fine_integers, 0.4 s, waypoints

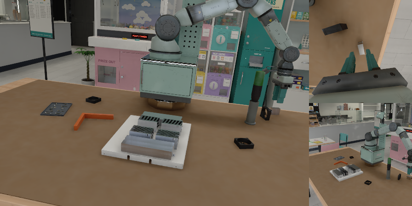R -60 538 81, 0 0 -100, -97 -25 0, 34. Camera 1210 152 428, -93 -17 -33, -20 98 7
-6038,53821,8062,-24855,19214,-45,3400

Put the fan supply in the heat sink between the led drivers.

-6224,53818,2598,-24837,19136,57,3400
